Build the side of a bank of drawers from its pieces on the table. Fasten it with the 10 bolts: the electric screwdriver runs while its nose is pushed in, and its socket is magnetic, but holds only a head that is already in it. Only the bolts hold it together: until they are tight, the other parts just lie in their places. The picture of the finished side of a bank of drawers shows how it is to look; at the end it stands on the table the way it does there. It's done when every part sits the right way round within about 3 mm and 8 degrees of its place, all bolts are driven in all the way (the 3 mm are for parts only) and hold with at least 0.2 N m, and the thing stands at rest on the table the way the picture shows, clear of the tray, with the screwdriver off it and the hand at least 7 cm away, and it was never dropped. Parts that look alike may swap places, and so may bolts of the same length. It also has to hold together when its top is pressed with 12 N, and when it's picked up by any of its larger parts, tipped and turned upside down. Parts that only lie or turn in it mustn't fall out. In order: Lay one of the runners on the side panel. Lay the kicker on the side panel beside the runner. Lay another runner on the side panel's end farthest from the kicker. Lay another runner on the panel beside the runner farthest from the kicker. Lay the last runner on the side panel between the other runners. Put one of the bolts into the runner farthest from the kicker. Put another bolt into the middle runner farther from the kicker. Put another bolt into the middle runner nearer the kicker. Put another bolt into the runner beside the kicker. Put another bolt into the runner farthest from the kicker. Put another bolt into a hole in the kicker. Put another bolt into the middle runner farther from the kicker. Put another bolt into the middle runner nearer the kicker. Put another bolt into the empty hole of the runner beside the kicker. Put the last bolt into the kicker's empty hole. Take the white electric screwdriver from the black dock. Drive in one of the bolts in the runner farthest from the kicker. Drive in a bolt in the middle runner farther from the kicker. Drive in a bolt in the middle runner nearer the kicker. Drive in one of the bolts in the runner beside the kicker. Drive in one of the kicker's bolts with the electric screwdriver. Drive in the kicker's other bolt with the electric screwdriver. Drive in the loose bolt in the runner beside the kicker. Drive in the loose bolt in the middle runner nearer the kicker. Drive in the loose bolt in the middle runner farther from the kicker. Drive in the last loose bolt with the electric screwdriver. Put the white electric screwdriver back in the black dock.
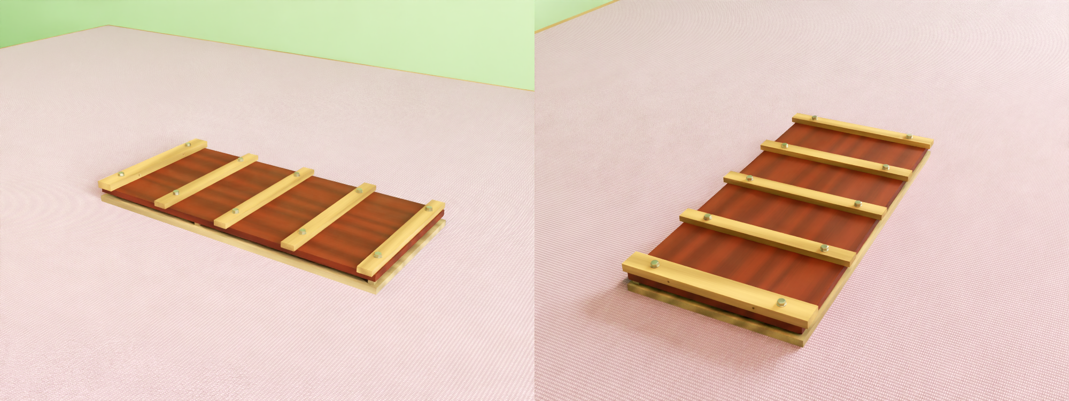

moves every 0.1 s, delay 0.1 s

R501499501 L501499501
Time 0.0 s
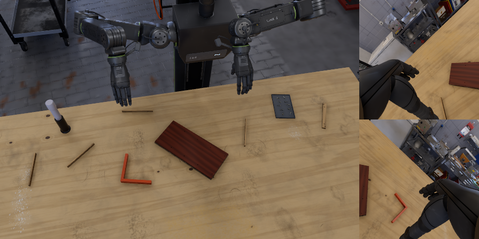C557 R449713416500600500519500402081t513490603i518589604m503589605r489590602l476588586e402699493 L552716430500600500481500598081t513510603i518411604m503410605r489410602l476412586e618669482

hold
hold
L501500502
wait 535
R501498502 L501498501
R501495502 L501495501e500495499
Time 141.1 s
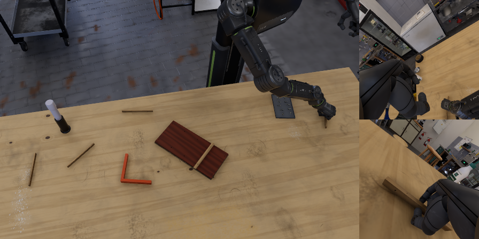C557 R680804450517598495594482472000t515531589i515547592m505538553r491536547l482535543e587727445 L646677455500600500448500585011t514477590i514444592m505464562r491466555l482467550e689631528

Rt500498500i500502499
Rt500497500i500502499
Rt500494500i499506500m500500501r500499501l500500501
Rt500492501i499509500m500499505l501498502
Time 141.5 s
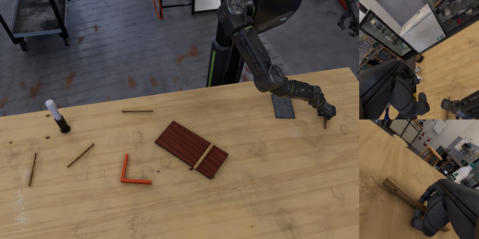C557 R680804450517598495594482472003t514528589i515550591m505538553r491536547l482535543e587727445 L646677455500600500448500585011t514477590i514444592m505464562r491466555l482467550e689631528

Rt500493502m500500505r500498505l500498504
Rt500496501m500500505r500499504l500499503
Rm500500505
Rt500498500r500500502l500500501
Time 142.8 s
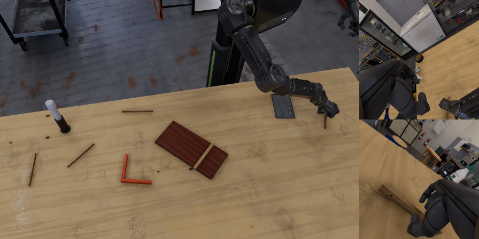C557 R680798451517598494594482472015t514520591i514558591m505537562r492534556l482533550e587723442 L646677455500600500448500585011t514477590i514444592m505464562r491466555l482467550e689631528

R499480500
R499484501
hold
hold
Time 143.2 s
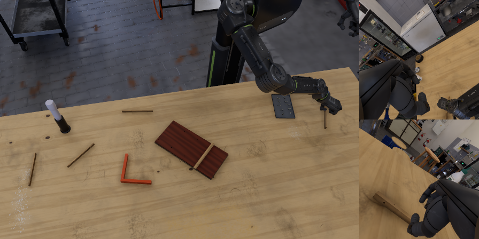C557 R680792451517598495594482472015t514520591i514558591m505537562r492534556l482533550e587719439 L646677455500600500448500585011t514477590i514444592m505464562r491466555l482467550e689631528

hold
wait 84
R499501500500500501500t500505500i500496501
R500505500500501502500
R500510500501503503500i500496500
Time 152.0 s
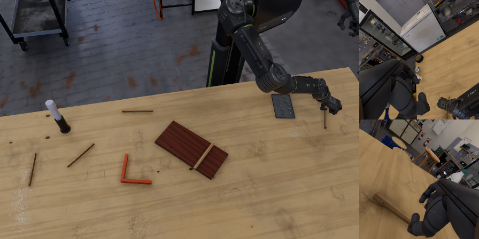C557 R680792451517598495594483472012t514522591i514556592m505537562r492534556l482533550e587718439 L646677455500600500448500585011t514477590i514444592m505464562r491466555l482467550e689631528

R501516501502504505500t500502500
R501519501502504505500t500499499i500497499
R500519501501503505500t500502498i501495498m500500498r500500498l500500498
R500516501501503503500t500505498i501493497m500500497e504513512
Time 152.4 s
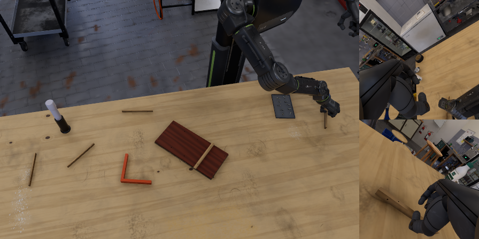C557 R680798451511599496594489467008t514525590i515553591m505537562r492534556l482533550e590720442 L646677455500600500448500585011t514477590i514444592m505464562r491466555l482467550e689631528

R499512501t501505498r500500497l501500498
R498510501t500499502i499504502m500500502r500500501l500500501e498513509
R498506501t500497502
R498504500m500500502e498509505
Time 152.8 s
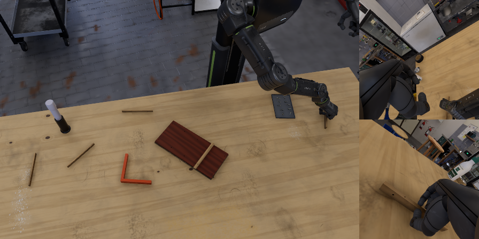C557 R680803451508600497593491465003t515528590i515550591m506537561r492534554l482533549e591724445 L646676455500600500448500585011t514477590i514444592m505464562r491466555l482467550e689631528

R499502501m500500501r500500501
hold
hold
Rt500505500i501495500
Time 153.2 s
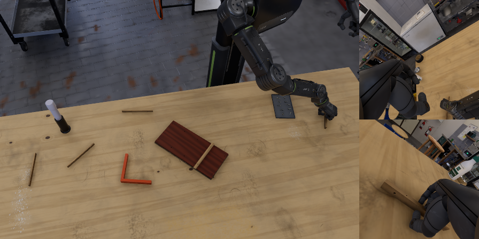C557 R680804451509600497593491465007t514526590i515553592m506537562r492534555l482533550e590726447 L646677455500600500448500585011t514477590i514444592m505464562r491466555l482467550e689631528

hold
Ri501495500
R499499500t500503500i500495500
Ri500495500
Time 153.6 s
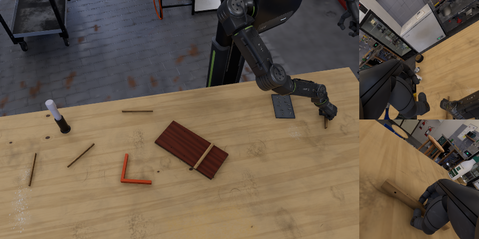C557 R680804451509600497593491465000t514530591i516548592m506537562r492534555l482533550e590726447 L646677455500600500448500585011t514477590i514444592m505464562r491466555l482467550e689631528

Rt500499499i500499499
Rt501502497i501497497m500500499r500500499l500500499
Rt501505496i501495496m500500497r500500497l500500498
Rt501506497l501500498
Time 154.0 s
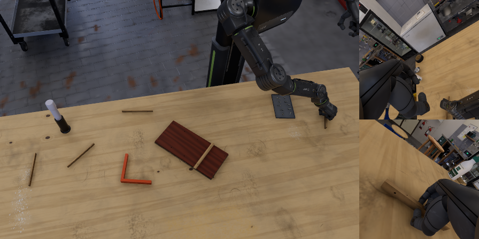C557 R680804451509600497593491465000t515530590i516546591m506537562r492534555l482533549e590726447 L646677455500600500448500585011t514477590i514444592m505464562r491466555l482467550e689631528

Rt501506498i501494498m500500497l501501498
Rm500500497r500500498l501501498
Rr500500498
Rt500507497i501494497m500500497r500500498l500500498
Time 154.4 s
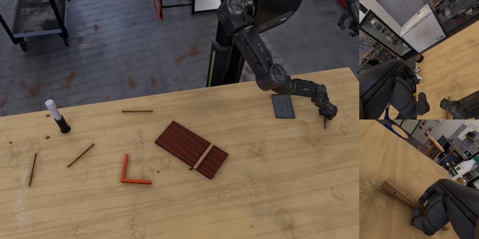C557 R680804451509600497593491465000t515530590i516546592m506537558r492534552l483534546e590726447 L646677455500600500448500585011t514477590i514444592m505464562r491466555l482467550e689631528

Rr500500498l500500498
Rm500500498r500500498
Rm500500498r500500498l500500498
Rr500501498
Rm500501498l500501499
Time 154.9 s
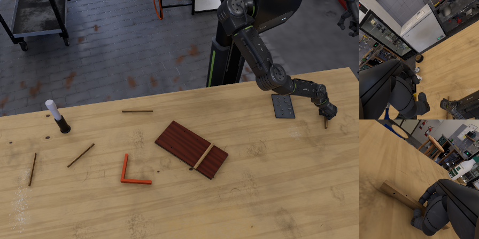C557 R680804451509600497593491465000t514530590i516546592m506537554r492534548l482534543e590726447 L646677455500600500448500585011t514477590i514444592m505464562r491466555l482467550e689631528

hold
Rr500501499
hold
hold
Rr499501499
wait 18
Rt501506497
R499497501i501495497e499501500
R498493501t501505498e496502499
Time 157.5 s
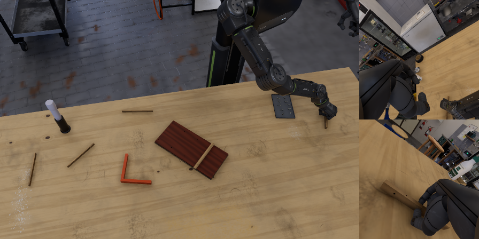C557 R680804451509600497593491465000t514530590i516546592m506538553r491536547l482535543e590726447 L646677455500600500448500585011t514477590i514444592m505464562r491466555l482467550e689631528

R498487500e494501496
R497483500i501496498
R494479498
R488478495m500500501r500500501
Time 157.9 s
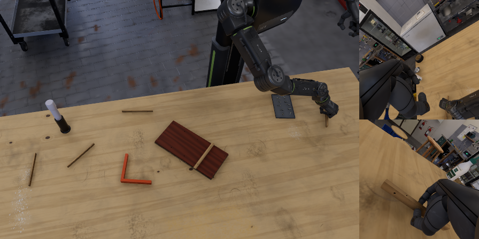C557 R680799451509600497593491465000t515530590i516546592m506538553r491536547l482535543e588726445 L646677455500600500448500585011t514477590i514444592m505464562r491466555l482467550e689631528

R478479490499501499500
R466484485499501498500
R453488480498501497500
R445492475498502497500e444496475
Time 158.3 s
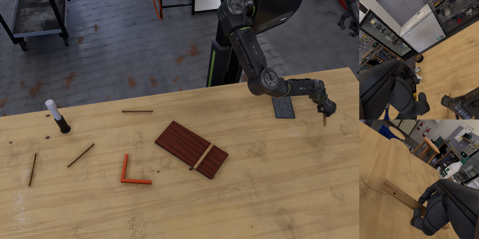C557 R671792447510599495593489464000t515530590i516546592m506538553r491536548l482535543e580724438 L646677455500600500448500585011t514477590i514444592m505464562r491466555l482467550e689631528

R441495473498502497500
R440497472498502497500
R439497473499502497500e438492488
R438497474499503498500
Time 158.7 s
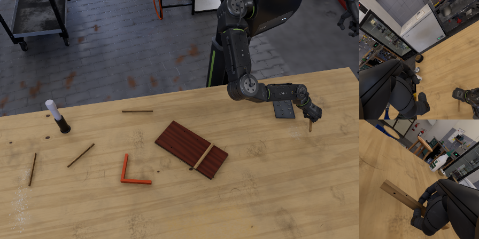C557 R651790437514599492591484463000t515530590i516546592m506538553r491536548l482535543e559723430 L646677455500600500448500585011t514477590i514444592m505464562r491466555l482467550e689631528

R437498474499503498500
R438499474499503498500
R439499474499503498500e444485504
R440498474500503499500
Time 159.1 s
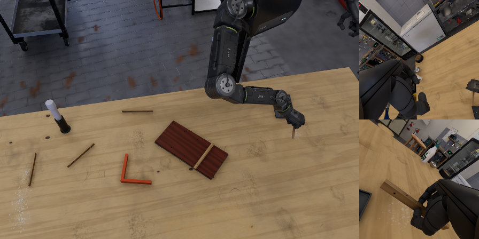C557 R629789427517598490589480459000t515530590i516546592m506538554r491536548l482535543e536720429 L645677455500600500448500585011t514477590i514444592m505464562r491466555l482467550e689631528

R440498474500504499500
R441498474500504500500
R441498474500504500500l500500501
R442498474500504500500
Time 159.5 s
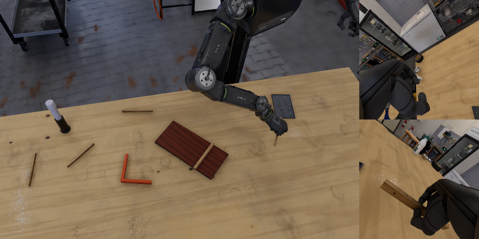C557 R608789417518598489587479455000t515531590i516546592m506538554r491536548l482535543e517713432 L645677455500600500448500585011t514477590i514444592m505464562r491466555l482467550e689631528

R443499474501504500500
R443499473501505501500
R442498473501505501500
R441497473502505502500
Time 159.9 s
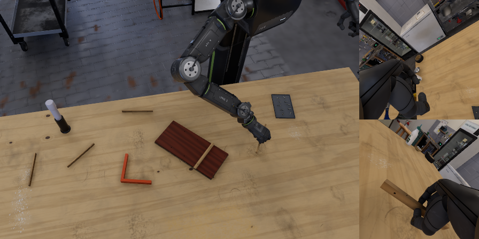C557 R587788407517598489585480451000t515531590i516546592m506538554r491536548l482535544e503707438 L645677455500600500448500585011t514477590i514444592m505464562r491466555l482467550e689631528

R440498472502505502500
R440499472502506502500
R441500474502506503500
R443499474502506503500
